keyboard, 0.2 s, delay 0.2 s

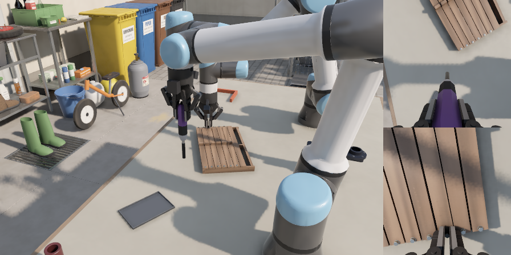R 63 643 1258, 1 100 -1, -99 1 13, 6. L -37 431 913, 0 100 0, 89 0 -46, 27. Camera 1454, -1 47 88, 100 2 0

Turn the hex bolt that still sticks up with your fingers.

R> x6 L> x10
